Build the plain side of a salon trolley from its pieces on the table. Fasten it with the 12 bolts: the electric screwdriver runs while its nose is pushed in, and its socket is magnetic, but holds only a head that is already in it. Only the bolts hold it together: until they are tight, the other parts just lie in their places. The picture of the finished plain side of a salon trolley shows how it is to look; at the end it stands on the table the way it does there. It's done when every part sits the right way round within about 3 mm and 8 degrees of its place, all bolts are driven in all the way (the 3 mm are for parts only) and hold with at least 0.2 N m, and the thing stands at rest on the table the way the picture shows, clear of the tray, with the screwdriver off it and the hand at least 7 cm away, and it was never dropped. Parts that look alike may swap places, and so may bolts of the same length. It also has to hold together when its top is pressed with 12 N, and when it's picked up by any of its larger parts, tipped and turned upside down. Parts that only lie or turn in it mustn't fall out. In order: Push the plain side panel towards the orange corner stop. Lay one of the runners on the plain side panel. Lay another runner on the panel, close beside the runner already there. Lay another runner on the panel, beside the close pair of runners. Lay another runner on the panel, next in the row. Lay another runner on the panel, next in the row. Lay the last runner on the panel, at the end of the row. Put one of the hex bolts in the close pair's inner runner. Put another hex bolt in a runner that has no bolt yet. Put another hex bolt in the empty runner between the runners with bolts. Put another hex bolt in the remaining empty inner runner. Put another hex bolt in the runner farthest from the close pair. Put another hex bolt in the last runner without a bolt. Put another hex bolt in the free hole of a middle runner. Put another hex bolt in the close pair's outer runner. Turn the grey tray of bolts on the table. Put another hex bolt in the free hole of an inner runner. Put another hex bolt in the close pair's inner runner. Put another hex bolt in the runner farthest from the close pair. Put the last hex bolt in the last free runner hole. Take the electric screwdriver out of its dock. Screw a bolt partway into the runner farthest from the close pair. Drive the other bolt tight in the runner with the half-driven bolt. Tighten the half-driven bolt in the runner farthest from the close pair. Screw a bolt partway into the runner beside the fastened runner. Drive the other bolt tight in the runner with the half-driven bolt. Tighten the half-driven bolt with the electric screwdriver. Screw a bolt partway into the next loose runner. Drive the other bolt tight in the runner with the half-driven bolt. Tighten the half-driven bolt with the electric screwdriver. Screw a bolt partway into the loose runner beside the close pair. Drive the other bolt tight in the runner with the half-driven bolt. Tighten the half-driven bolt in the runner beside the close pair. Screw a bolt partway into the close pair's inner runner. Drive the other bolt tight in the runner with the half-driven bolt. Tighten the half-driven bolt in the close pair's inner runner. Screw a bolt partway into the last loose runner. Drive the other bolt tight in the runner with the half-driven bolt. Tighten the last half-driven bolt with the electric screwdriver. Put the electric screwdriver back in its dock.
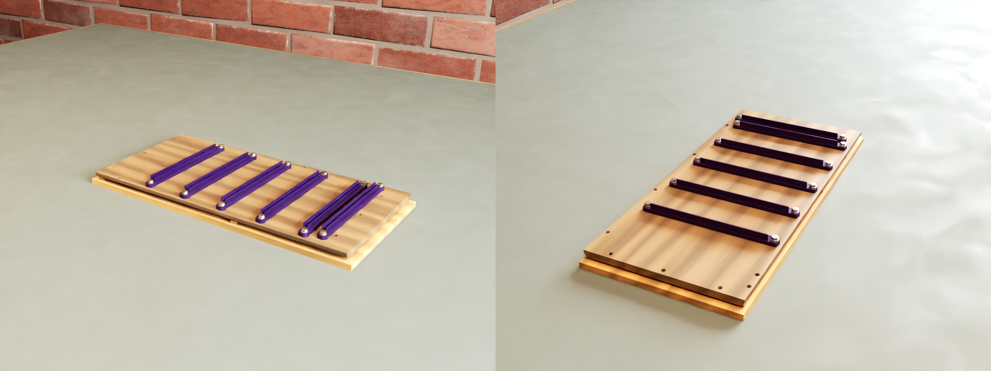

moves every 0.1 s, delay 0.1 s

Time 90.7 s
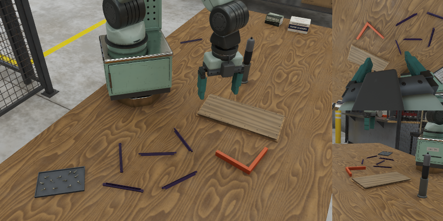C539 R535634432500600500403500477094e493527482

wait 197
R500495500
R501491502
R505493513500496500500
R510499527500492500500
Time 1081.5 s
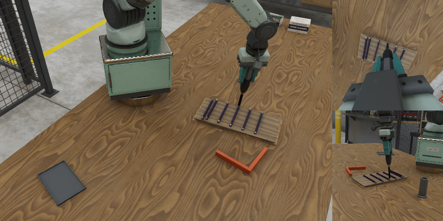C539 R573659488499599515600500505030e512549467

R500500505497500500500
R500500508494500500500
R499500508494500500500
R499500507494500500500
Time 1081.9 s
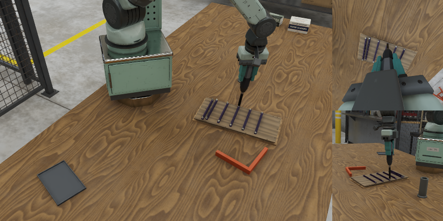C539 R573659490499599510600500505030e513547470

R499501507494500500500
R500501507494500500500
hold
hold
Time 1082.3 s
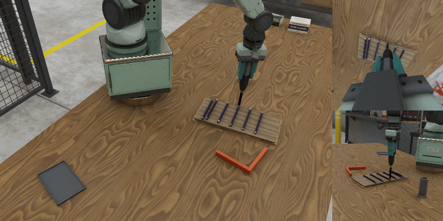C539 R573659493499600502600500505030e516544477

hold
hold
hold
hold
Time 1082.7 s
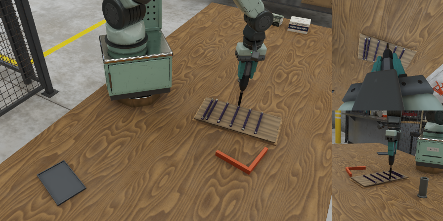C539 R573659493499600502600500505030e516544477

hold
hold
R500501499
R499501498
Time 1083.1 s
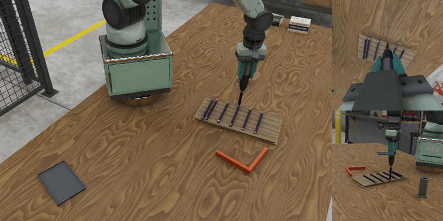C539 R573659493500600502600500505030e516544477

hold
R500502498
R500503499
R500503500
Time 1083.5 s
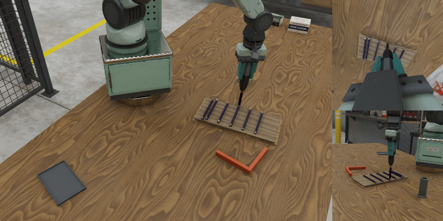C539 R573659492500600503600500505030e516544477

R499504501
hold
hold
R500502500
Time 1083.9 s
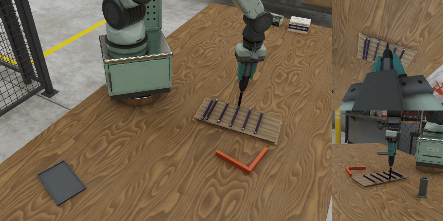C539 R573660493500600502600500505030e516544477

R500503500
hold
hold
hold
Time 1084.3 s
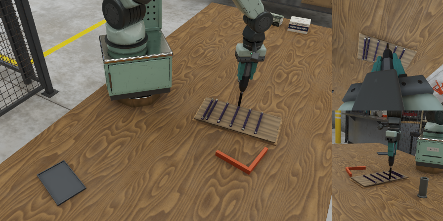C539 R573660493499600501600500505030e516544478

hold
hold
hold
hold
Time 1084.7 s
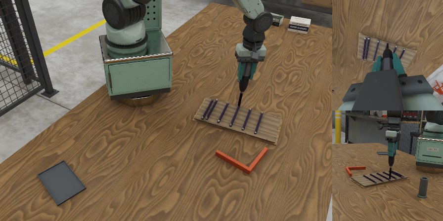C539 R573660493499600501600500505030e516544478

hold
hold
hold
hold
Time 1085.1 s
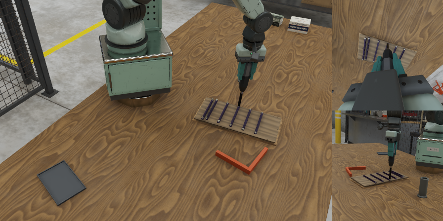C539 R573660493499600502600500505030e516544478

hold
hold
hold
hold
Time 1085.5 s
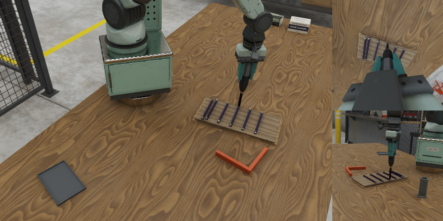C539 R573660493499600502600500505030e516544478

hold
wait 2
R500501500
R500500500
R500500500
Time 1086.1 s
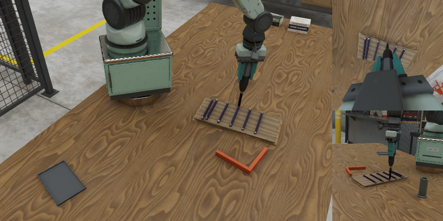C539 R573660493499600502600500505030e516544478

hold
hold
hold
hold
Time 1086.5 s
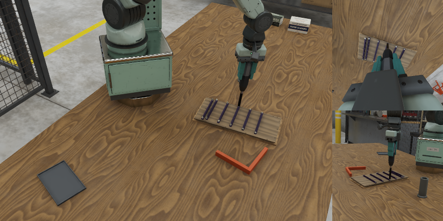C539 R573660493499600502600500505030e516544478

hold
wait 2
R500504500
R500506500
R500505500
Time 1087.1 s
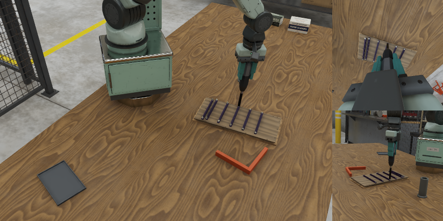C539 R573660493499600502600500505030e517544478

hold
hold
R500504500
hold
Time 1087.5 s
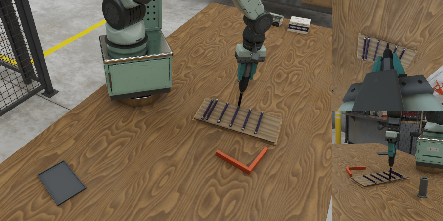C539 R573661493499600502600501505030e517545477

hold
R499504500
hold
hold
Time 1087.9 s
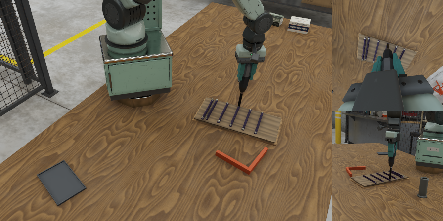C539 R573661493499600502600500505030e517545477

R500504500
hold
hold
hold
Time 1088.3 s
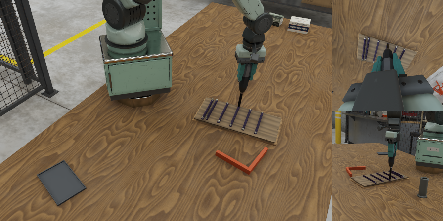C539 R573661493499600502600501505030e517545477

R500504500
hold
hold
R499504500
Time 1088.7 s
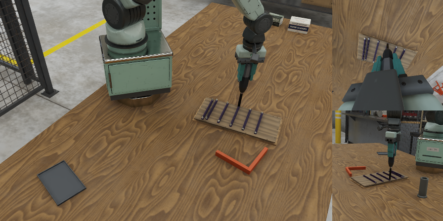C539 R573661493499600502600501505030e517545477

hold
R500504500
R500504500
hold
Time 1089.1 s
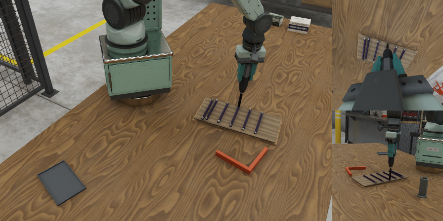C539 R573661493499600502600501505030e517545477

hold
hold
hold
R500504500
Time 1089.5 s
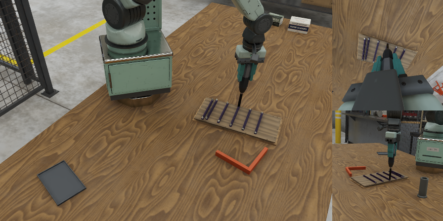C539 R573661493499600502600501505030e517545477

hold
hold
hold
R499504500
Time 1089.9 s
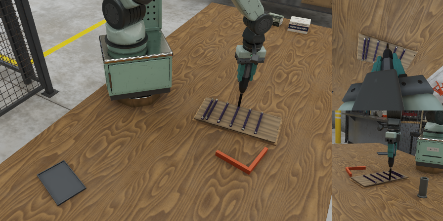C539 R573661493499600502600501505030e517545477

hold
R500504500
R500504500
hold
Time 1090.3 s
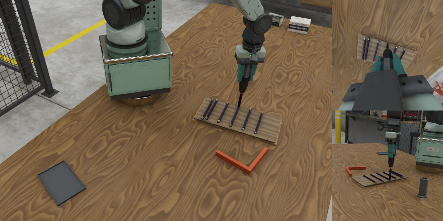C539 R573662493499600502600500505030e517545477

hold
hold
hold
hold
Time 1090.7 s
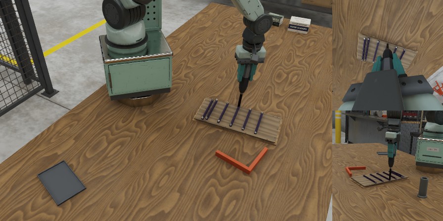C539 R573662493499600502600501505030e517545477

hold
hold
hold
R503504500500500503500
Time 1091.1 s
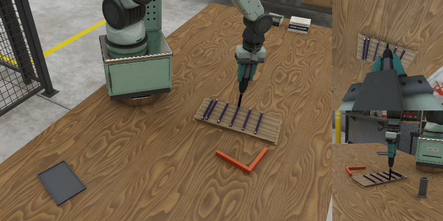C539 R573662493499600502600501505030e517545477

R510503500500500508500
R517503499501500514500
R521505499501500517500
R522507499501500518500
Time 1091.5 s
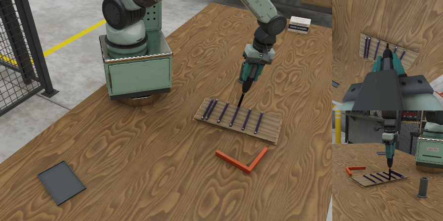C539 R578661492483599503598517505030e523551477

R522508499501500518500
R518507499501500514500
R511506500500500508500
R506504500500500504500
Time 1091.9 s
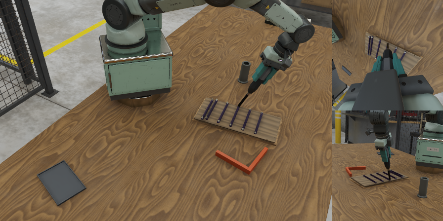C539 R586663492459591504591541505030e538570481

hold
R501499500
R500496500
R498492500500500497500
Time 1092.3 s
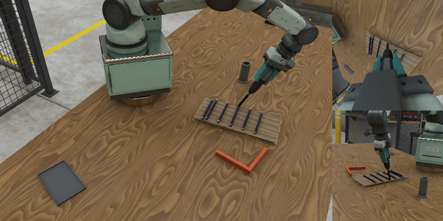C539 R587663492457590504590542506030e540574483

R494489501500500494500
R492489499500502493500
R492492497499504494500
R488493491498507494500
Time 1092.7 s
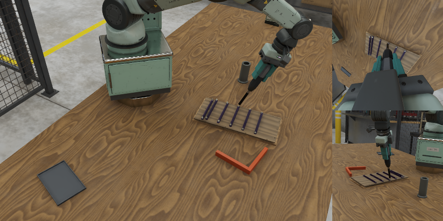C539 R585660492465594504594535503030e535566481

R481493483498511492500
R475492474498513491500
R471493469497513491500
R471494469497512492500
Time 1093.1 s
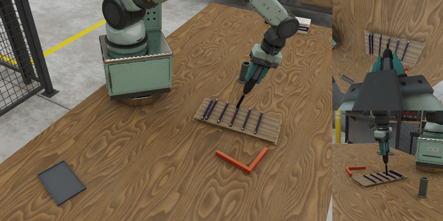C539 R576657483478597505597523487030e524555475

R470494468498512492500
R470495469497513491500
R472496474497513491500
R478498483498512492500
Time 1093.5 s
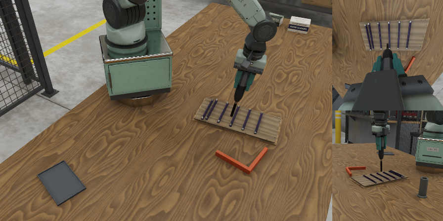C539 R562656469494600503594507466030e506541471

R485499490498509494500
R493498497498505497500
hold
R499499500500501500500
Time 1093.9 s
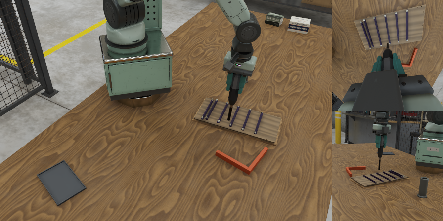C539 R557655467500600501590500457030e502537472

hold
hold
Re502498505
hold
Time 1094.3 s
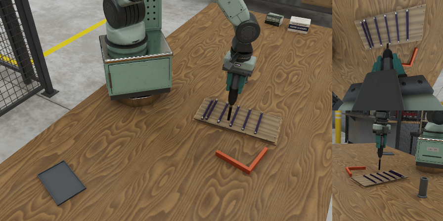C539 R557656467500600502590500457030e502537472

hold
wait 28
R503501497
R505503495
R505504495
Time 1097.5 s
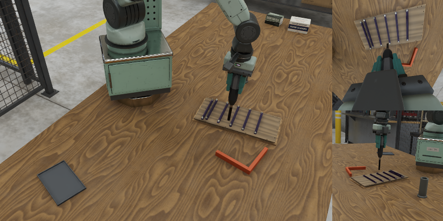C539 R558656466500600502590500457030e502537473

R504504496
R502505498
R501505499
R500504500
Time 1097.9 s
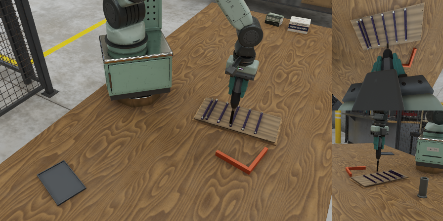C539 R559658465500600502590501457030e504539471

R500504500
R500505500
R500505500
hold
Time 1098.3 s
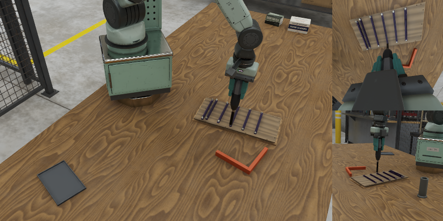C539 R559660464500600502590500457030e505540471

hold
R500505500
R500503500
R500502500
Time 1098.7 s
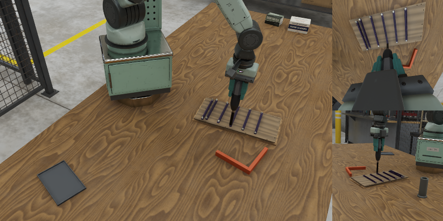C539 R559660464500600502590501457030e505541470

R500503500
R500504500
R500504500
hold
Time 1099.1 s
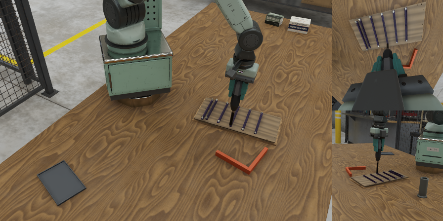C539 R560661465500600502590501457030e506541470

hold
R499504500
hold
hold
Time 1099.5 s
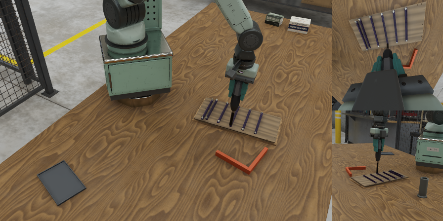C539 R559661465500600502590501457030e506541470

hold
R500504500
hold
hold
